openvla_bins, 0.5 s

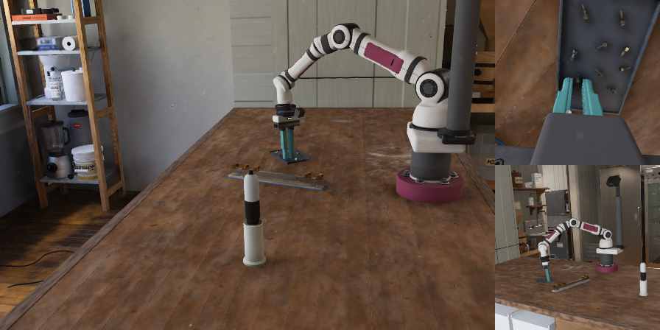R 138 -33 1703, 7 97 23, 91 -16 39, 12. Camera 516, -4 -95 -31

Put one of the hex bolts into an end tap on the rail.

128 128 128 128 128 128 14
